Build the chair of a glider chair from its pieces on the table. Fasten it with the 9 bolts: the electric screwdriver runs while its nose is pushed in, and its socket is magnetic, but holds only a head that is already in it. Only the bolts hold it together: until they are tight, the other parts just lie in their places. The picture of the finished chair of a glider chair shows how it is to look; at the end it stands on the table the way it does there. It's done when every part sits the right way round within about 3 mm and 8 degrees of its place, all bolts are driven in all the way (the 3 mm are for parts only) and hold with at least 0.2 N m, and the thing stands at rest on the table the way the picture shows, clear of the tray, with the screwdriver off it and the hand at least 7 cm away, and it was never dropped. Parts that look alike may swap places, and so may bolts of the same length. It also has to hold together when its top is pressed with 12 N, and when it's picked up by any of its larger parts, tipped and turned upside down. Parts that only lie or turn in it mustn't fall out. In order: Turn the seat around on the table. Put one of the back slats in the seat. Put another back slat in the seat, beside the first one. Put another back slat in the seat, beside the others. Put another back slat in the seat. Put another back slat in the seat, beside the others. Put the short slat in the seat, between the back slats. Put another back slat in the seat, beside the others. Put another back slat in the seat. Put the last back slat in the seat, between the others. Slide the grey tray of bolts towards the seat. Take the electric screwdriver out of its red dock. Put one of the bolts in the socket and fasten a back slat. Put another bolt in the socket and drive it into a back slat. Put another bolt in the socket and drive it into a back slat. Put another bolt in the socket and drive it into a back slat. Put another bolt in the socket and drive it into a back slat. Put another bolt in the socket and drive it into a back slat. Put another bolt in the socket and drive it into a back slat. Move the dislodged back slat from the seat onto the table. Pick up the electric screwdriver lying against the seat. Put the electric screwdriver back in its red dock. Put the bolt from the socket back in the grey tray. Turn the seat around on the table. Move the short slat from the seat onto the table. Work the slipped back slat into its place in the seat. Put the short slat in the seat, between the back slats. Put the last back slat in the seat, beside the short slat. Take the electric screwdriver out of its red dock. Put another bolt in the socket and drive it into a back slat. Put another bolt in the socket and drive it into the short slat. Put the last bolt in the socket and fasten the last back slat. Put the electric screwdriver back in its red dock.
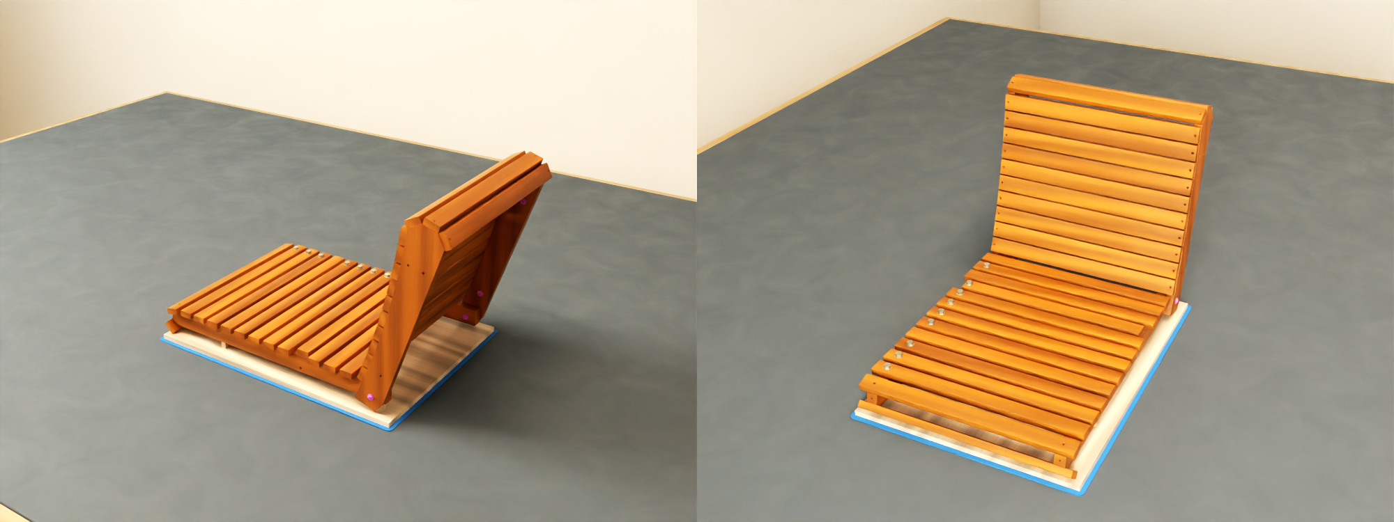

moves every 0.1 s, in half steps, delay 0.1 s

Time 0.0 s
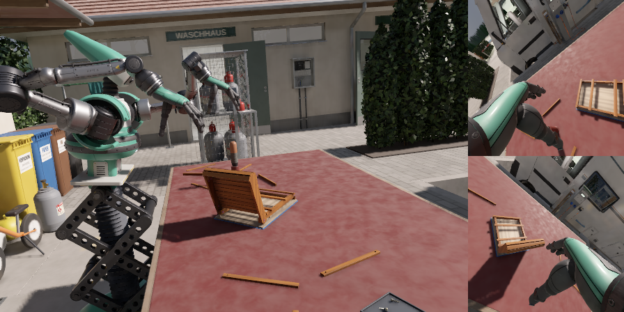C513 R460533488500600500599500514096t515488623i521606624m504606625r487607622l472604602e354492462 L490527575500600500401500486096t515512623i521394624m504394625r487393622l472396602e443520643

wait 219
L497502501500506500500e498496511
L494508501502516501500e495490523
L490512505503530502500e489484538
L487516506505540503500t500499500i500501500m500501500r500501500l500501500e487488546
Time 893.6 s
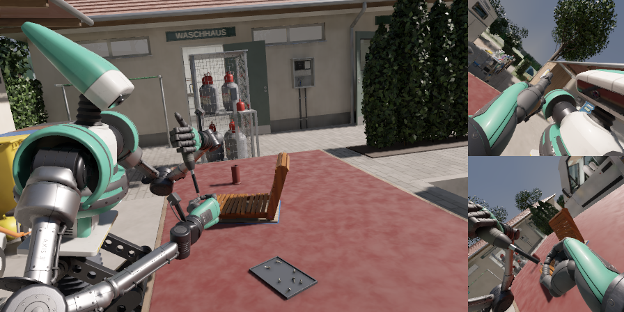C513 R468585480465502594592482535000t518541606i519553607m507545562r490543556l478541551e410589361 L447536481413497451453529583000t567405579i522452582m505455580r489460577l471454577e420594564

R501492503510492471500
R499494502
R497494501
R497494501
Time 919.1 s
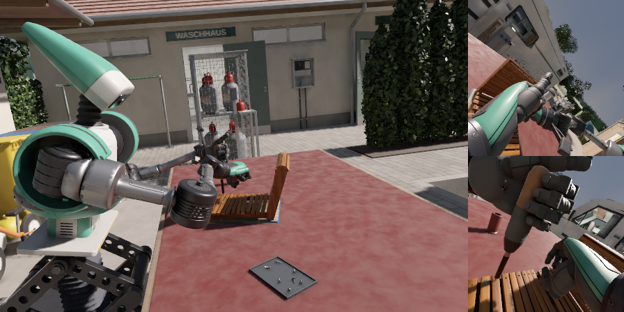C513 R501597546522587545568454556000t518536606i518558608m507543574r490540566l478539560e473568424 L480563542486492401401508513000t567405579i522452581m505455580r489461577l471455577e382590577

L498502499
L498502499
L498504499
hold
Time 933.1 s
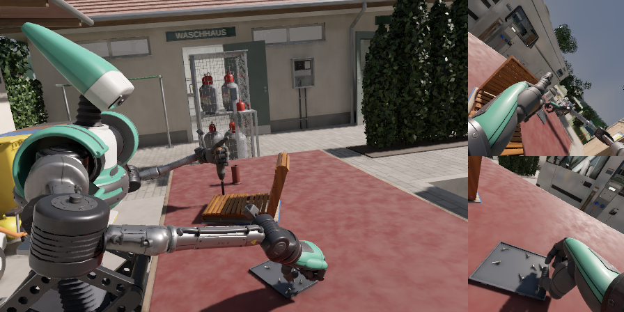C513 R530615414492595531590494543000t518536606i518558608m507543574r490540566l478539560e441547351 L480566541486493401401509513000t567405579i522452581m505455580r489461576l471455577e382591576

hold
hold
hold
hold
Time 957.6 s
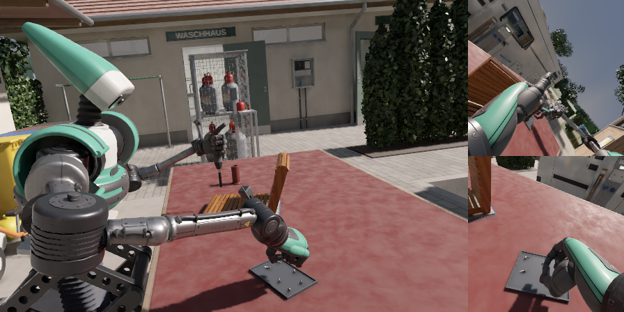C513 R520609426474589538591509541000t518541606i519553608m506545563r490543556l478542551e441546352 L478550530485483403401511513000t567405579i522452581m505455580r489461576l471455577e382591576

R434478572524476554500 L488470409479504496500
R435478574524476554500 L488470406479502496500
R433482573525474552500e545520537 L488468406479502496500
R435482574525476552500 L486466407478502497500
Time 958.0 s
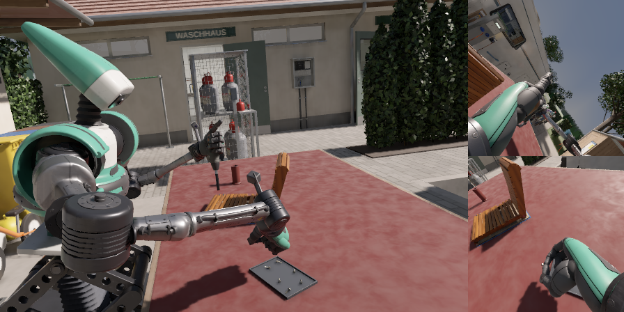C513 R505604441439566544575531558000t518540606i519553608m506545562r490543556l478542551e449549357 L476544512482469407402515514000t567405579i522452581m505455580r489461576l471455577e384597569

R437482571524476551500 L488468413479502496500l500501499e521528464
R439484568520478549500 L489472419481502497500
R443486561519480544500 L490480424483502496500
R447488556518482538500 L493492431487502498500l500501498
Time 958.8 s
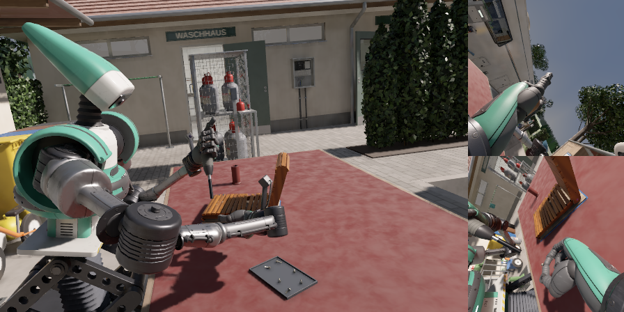C513 R482596465405507531531544584000t518540606i519552607m506545562r490543556l478542551e461561372 L472537483477449417403523513000t567405579i522452581m505455580r489461576l471456576e390608552

R481494518506494513500e497526515 L500518486
hold
R496500502
L497498501500500500500i500501497r500500496
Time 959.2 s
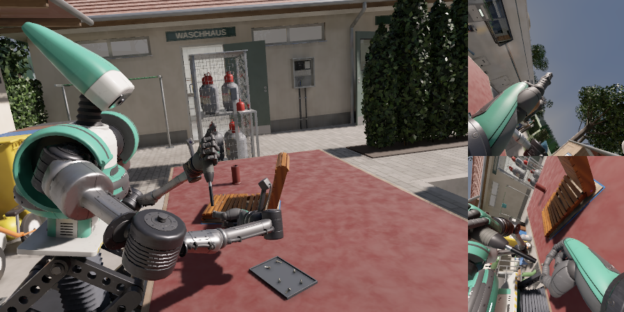C513 R478594468404496527523543587000t518540606i519552607m506545562r490543556l478542551e461566376 L472541480477449417403523513000t567405579i522452581m505456579r489462576l471456576e389609548

hold
hold
hold
hold
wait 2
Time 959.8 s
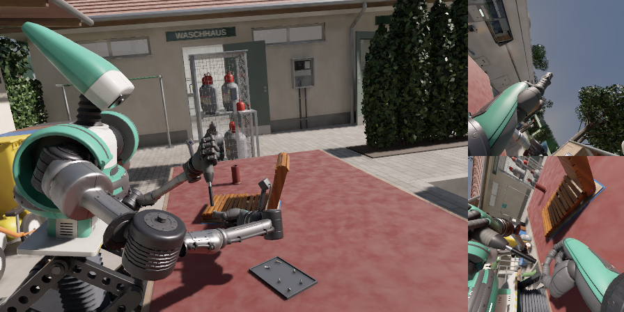C513 R478594468404496527523543587000t518540606i519552607m506545562r490543556l478542551e461566376 L472541480477448417403522513000t567405579i522453581m505456579r489462576l471456576e388609548

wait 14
Rt502518488
hold
hold
hold
hold
R497500501500502500500
R497498501502508497500e485508486
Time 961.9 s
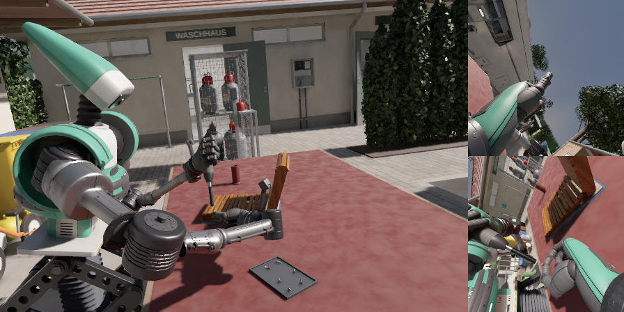C513 R478594468404496527523543587000t518541606i519553608m506545562r490543556l478542551e461566376 L472541480477448417403522513000t567405579i522453581m505456579r489462576l471456576e388609548

R496498499503516492500
R496498499502524489500
R496496499502526487500
R496496499502528487500
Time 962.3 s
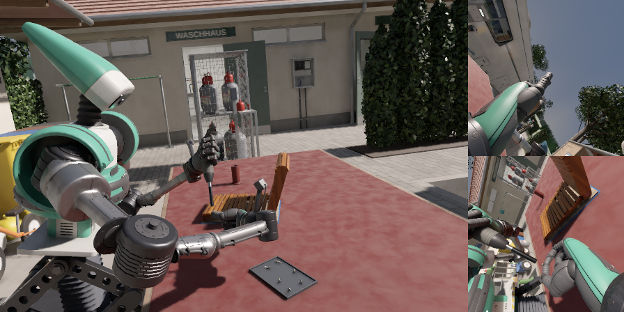C513 R478595469407500536533540585000t518541606i519553608m506545562r490543556l478542551e457567371 L472541480477448417403522513000t567405579i522453581m505456579r489462576l471456576e389609548

R497498498503530485500
R497498498503532485500
R496496499503532485500
R496496499503532485500
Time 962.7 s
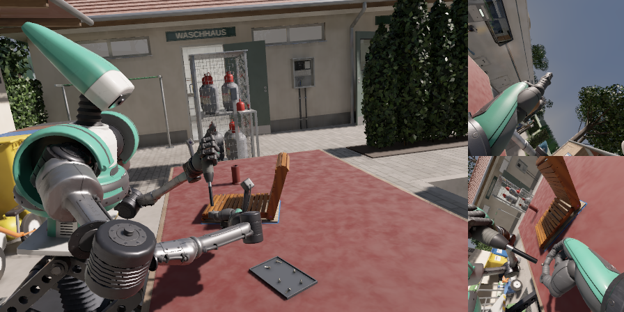C513 R477594469416508554553535577000t518541606i519553608m506545562r490543556l478542551e450564363 L472541480477448417403522513000t567405579i522453581m505456579r489462576l471456576e389609548

R496496499504532483500t502517487
R496496499503532485500
R496494499503532485500
R497496501503532485500
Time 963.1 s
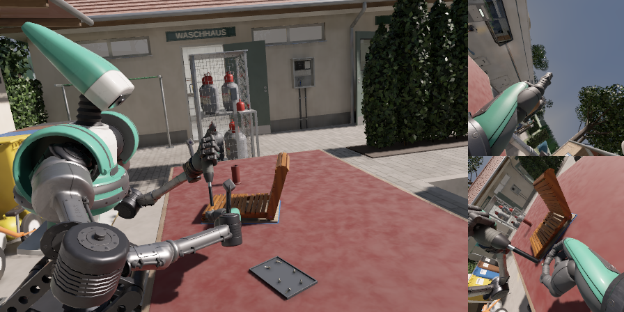C513 R477594470432516571572527564000t518541606i519553608m506545562r490543556l478542551e442561355 L472541480477448417403522513000t567405579i522453581m505456579r489462576l471456576e389609548

R496498499503530485500
R497498501502528487500
R498498499502528487500
R497498501502526487500
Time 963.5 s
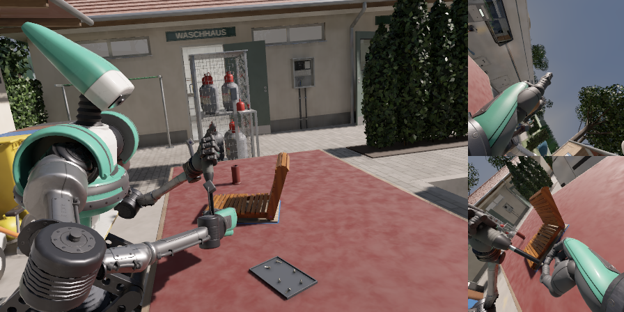C513 R478594471450521584586518547000t518541606i519553608m506545562r490543556l478542551e435559351 L472541480477448417403522513000t567405579i522453581m505456579r489462576l471456576e389609548

R496498499502522489500e474508492
R497498501502512494500
hold
hold
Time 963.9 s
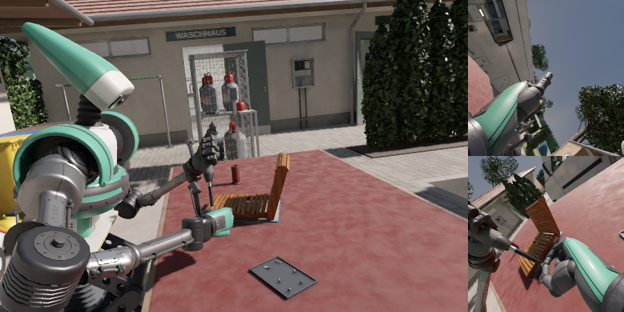C513 R478594471464523590593511534000t518541606i519553608m506545562r490543556l478542551e430559349 L472541480477448417403522513000t567405579i522453581m505456579r489462576l471456576e389609548

hold
hold
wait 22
R499498502504494491500
R502498504510488478500e481550511
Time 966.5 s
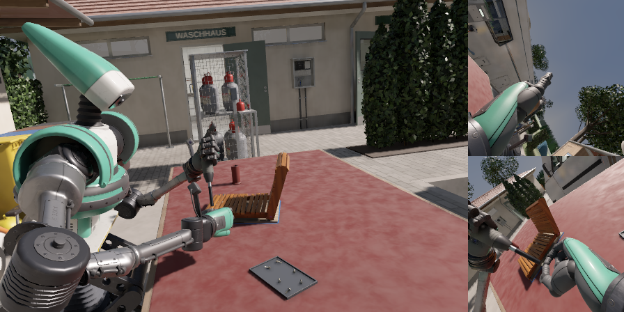C513 R478593471464523590593510534000t518541606i519553608m506545562r490543556l478542551e430560349 L472541480477448417403522513000t567405579i522453581m505456579r489462576l471456576e389609548

R502496504514484468500
R501494503514484468500e471572522
R499494502510488478500
R499496502
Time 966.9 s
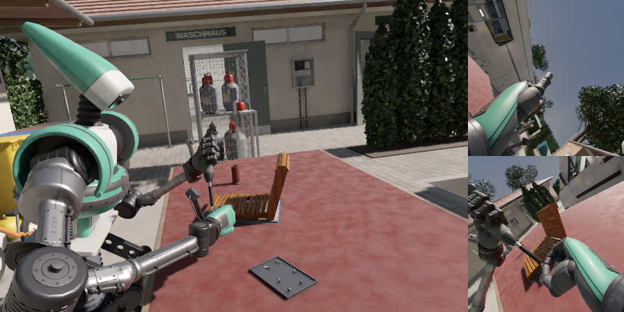C513 R478593471460523589590491543000t518541606i519553608m506545562r490543556l478542551e426570352 L472541480477448417403522513000t567405579i522453581m505456579r489462576l471456576e389609548

R499494502502500497500e492510505
R496494502
R498496503
hold
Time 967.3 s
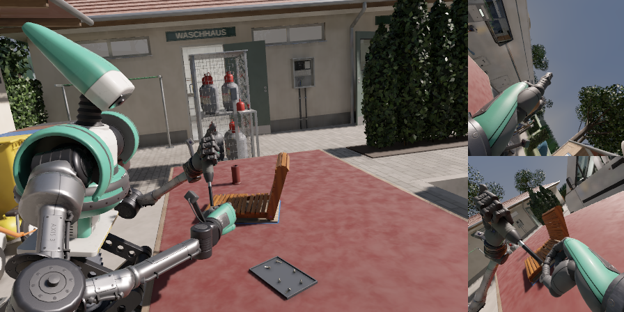C513 R478592472459523588588486545000t518541606i519553608m506545562r490543556l478542551e424574353 L472541480477448417403522513000t567405579i522453581m505456579r489462576l471456576e389609549

R505498503 L501500498
R506498502
hold
R502500501499500502500
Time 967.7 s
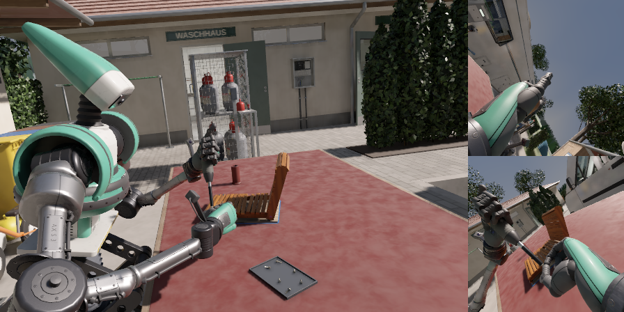C513 R479592472459523588588486545000t518541606i519553608m506545562r490543556l478542551e425574354 L472541480477449417403522513000t567405579i522453581m505456579r489462576l471456576e389608549

R501500503495504511500
R499498502490512522500
R496496499486516529500 Li500501496
R494498498485518531500
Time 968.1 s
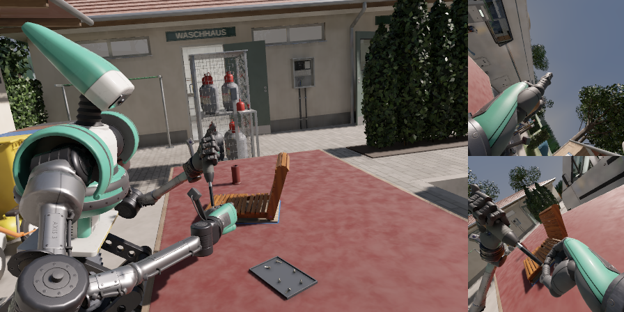C513 R479592472460523589590493542000t518541606i519553608m506545562r490543556l478542551e427571353 L472541480477449417403523513000t567405579i522453581m505456579r489462576l471456576e389609549

R495498497490514522500
R495498497495506511500 Lr500500496
hold
hold
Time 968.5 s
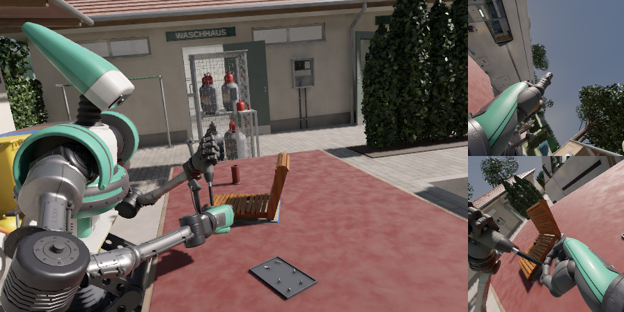C513 R478592472465523591594511534000t517541606i519553608m506545562r490543556l478542551e430561350 L472541480477449417403522513000t567405579i522453581m505456579r489462576l471456576e389608549

R500498500500500500500 L500498500498500499500
hold
hold
hold
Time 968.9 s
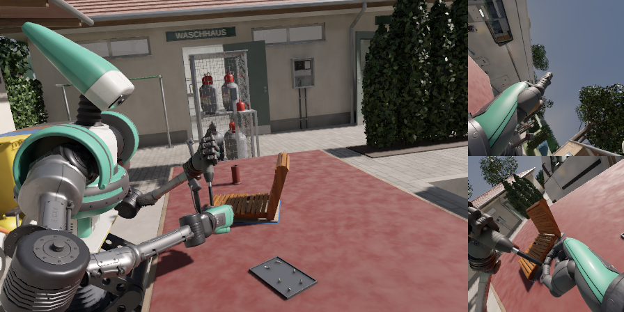C513 R478592472464523591593511534000t517541606i519553608m506545562r490543556l478542551e430561349 L472541480477449417403523513000t567405579i522453581m505456579r489462575l471456576e389609549

hold
hold
Ri503485489
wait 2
Rt503517487
hold
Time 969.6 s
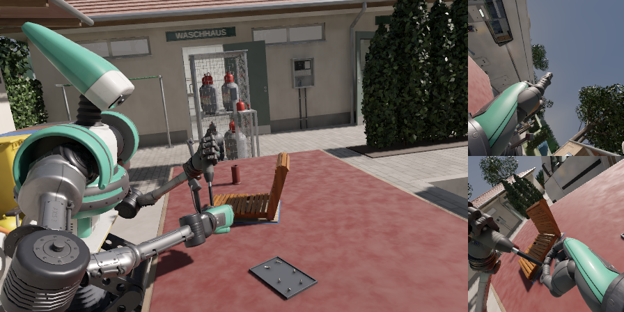C513 R478592472464523591593511534000t517541606i520553608m506545562r490543556l478542551e430561349 L472541480477449417403523513000t567405579i522453581m505456579r489462575l471456576e389609549

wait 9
R497498501499496502500
R499498502499482509500
R501498503497470515500
R503498502498464518500
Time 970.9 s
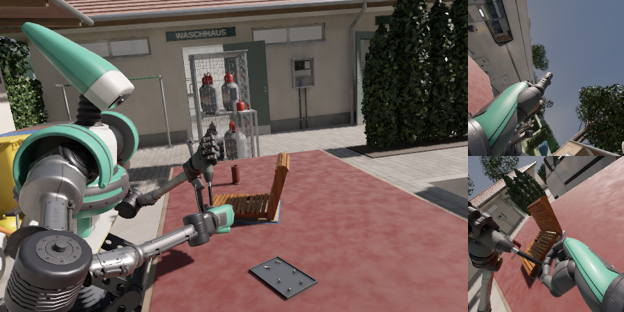C513 R478592472457522588590515541000t517541606i520553608m506545562r490543556l478542551e431561350 L472541480477449417403522513000t567405579i522453580m505456579r489462575l471456576e389609549

R502498501498472513500
R500498500499490504500t504517487
hold
R497498501499490504500
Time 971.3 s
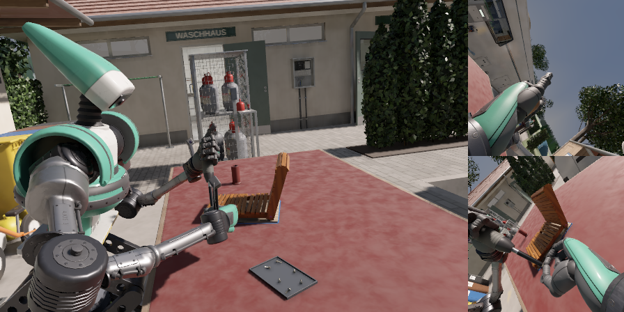C513 R478592472444519580582521553000t517541606i520553608m506545562r490543556l478542551e435565353 L473541480477449417403522513000t567405579i522453580m505456579r489462575l471456576e389609549

R499498502498476513500
R503500502499468516500
R502500501498474513500
R499498502499492502500
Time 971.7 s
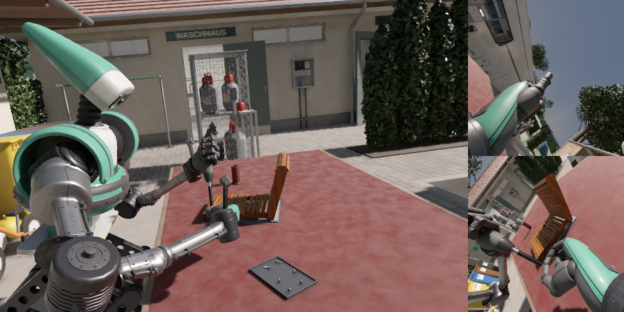C513 R477592472430514570571528565000t517541606i520553608m506545562r490543556l478542551e439567356 L472541480477449417403522513000t567405579i522453580m505456579r489462575l471456576e389609549

R497498501499506494500
R497498501501508496500
Lm500500496
R500498500
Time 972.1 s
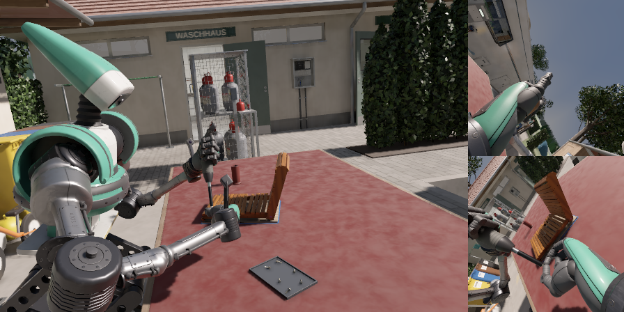C513 R477592472431515571572527564000t517541606i520553608m506545562r490543556l478542551e439568357 L472541480477449417403522513000t567405579i522453580m505456579r489462575l471456576e389609549

hold
hold
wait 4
Ri503485490
hold
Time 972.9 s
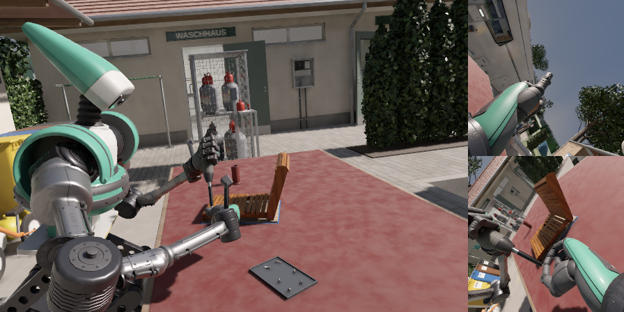C513 R477592472432515571572527564000t517541606i520553608m506545562r490543556l478542551e439568357 L472541480477449417403522513000t567405579i522453580m505456579r489462575l471456576e389609549

hold
hold
Rt505518487
hold
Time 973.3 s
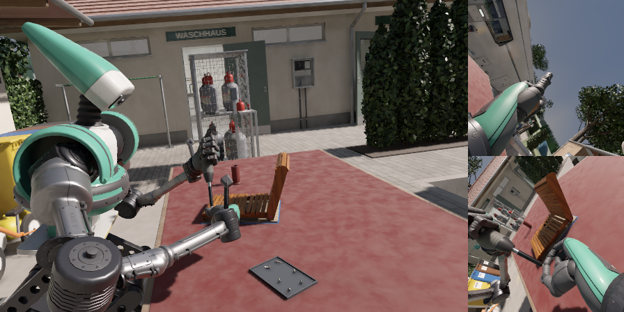C513 R477592472432515571572527564000t517541606i519553608m506545562r490543556l478542551e439568357 L472541480477449417403522513000t567405579i522453580m505456579r489462575l471456576e389609549

hold
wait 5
R499498502499496502500
R499498502497484508500
R499498502498472513500
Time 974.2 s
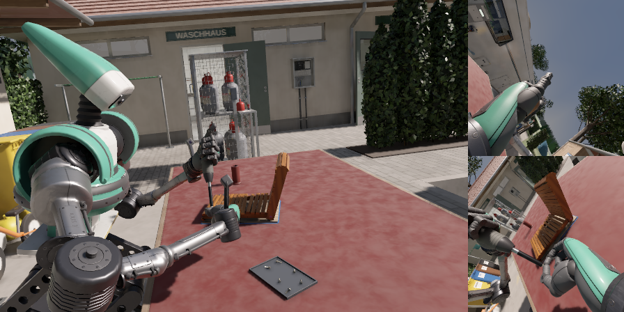C513 R477592472431515571572527564000t517541606i519553608m506545562r490543556l478542551e439568357 L472541480477449417403522513000t567405579i522453580m505456579r489462575l471456576e389609549

R501500503498466518500
R501500503497470515500
R502498501499488504500t505517487
hold
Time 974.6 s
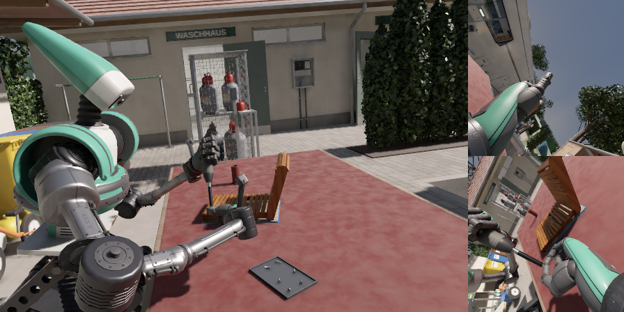C513 R477591471417508555554535576000t517541606i519553608m506545562r490543556l478542551e446572364 L472541480477448417403522513000t567405579i522453580m505456579r489462575l471456576e389609549

R498498499499492504500
R499500502497476512500i504485489
R502502504497468515500
R502502504498472513500
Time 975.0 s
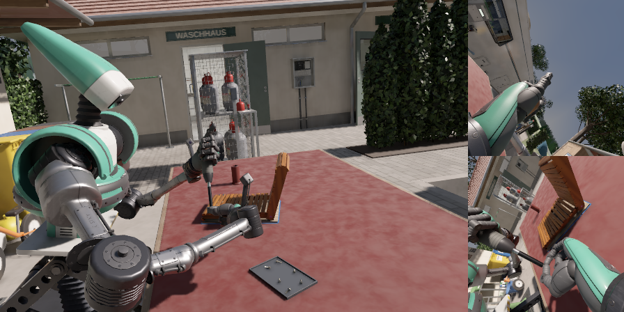C513 R477591471413505549547537580000t517541606i519553608m506545562r490543556l478542551e449573367 L472541479477448418403522513000t567405579i522453580m505456579r489462575l471456576e389609548

R499500502499490504500
R497498498501506496500
hold
R498498499
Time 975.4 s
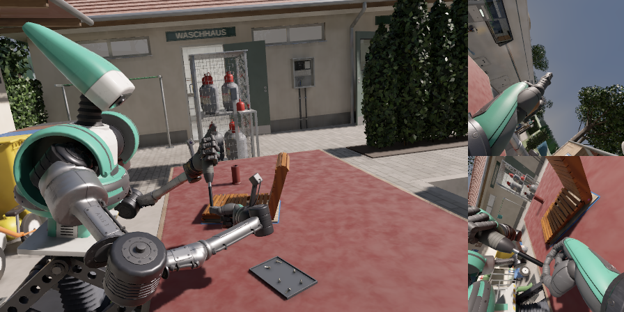C513 R477591471409502542539539583000t518541606i519553608m506545562r490543556l478542551e452574370 L472541480477448418403522513000t567405579i522453580m505456579r489462575l471456576e389609548

hold
hold
hold
hold
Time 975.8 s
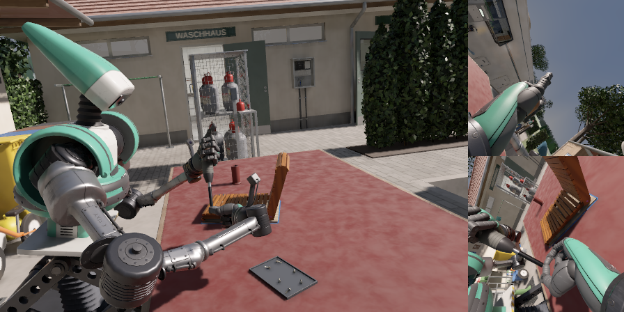C513 R477591471409503542540539583000t518541606i519553608m506545562r490543556l478542551e452574370 L472541480477448418403522513000t567405579i522453580m505456579r489462575l471456576e389609548

L498498499
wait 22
R499498502
hold
Rt503512492i502489493
Rt501503499i501497499
Rt500499500i500501500
Rt500498500i499502500
